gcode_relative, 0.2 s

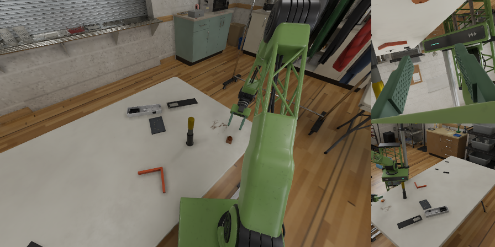R 582 -80 100, -82 38 -43, -42 -91 -1, 60. Base. Head 2 48. Camera 19 197 747, 67 2 -74, 3 -100 0

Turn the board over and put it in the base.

G91 G1 X1.4 Y-1.2 Z-21.3
